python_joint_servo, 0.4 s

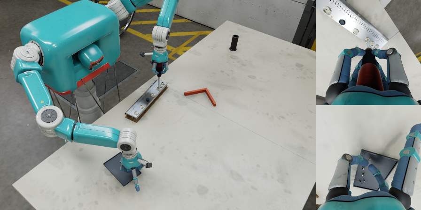R joints 68 37 -66 60 -102 78 -17, 587 -233 20, 4 6 -100, -61 -79 -7, 4, tips 0 -9 111, 96 0 108, 0 9 111, -95 0 109. L joints 120 66 -122 129 -76 53 -109, 354 232 161, -1 -2 -100, -100 0 1, 22, tips 0 19 121, 18 0 121, 0 -17 121, -18 0 121. Torso joints 402. Base. Camera 1098 -713 1091, -45 56 -70, 78 63 0
right.servo_j([1.185, 0.639, -1.144, 1.049, -1.785, 1.356, -0.301])
right.gripper.move(0.004)
right.move_thumb(0.000, -0.009, 0.111)
right.move_index(0.096, 0.000, 0.108)
right.move_middle(0.000, 0.009, 0.111)
right.move_ring(-0.095, 0.000, 0.109)
left.servo_j([2.089, 1.156, -2.130, 2.254, -1.319, 0.931, -1.901])
left.gripper.move(0.022)
left.move_thumb(0.000, 0.019, 0.121)
left.move_index(0.018, 0.000, 0.121)
left.move_middle(0.000, -0.017, 0.121)
left.move_ring(-0.018, 0.000, 0.121)
torso.move(0.402)
base.move(0.000, 0.000, 0.000)

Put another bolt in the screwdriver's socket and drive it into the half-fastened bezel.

right.servo_j([1.185, 0.638, -1.144, 1.047, -1.785, 1.356, -0.302])
right.gripper.move(0.005)
right.move_middle(0.000, 0.010, 0.111)
right.move_ring(-0.097, 0.000, 0.109)
left.servo_j([2.075, 1.149, -2.136, 2.253, -1.338, 0.920, -1.892])
left.gripper.move(0.007)
left.move_thumb(-0.001, -0.002, 0.108)
left.move_index(-0.012, 0.005, 0.099)
left.move_middle(-0.004, 0.010, 0.102)
left.move_ring(0.014, 0.005, 0.098)
